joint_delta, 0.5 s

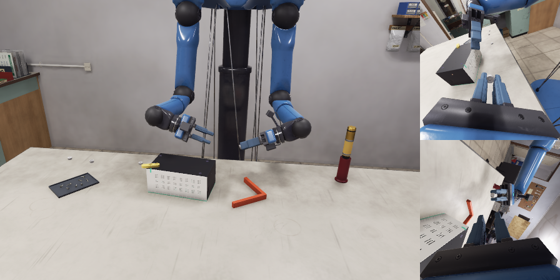R joints 9 6 91 72 -99 -26, 481 -68 154, 5 94 -32, -50 30 81, 23. L joints 9 2 91 69 -97 62, 455 68 118, 5 -93 -37, -88 13 -45, 16. Torso joints 677. Base. Camera 1563 54 609, -91 -10 -39, -11 99 1

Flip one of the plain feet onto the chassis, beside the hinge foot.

R478479379663520677510 L441521371705534695494 B500500500
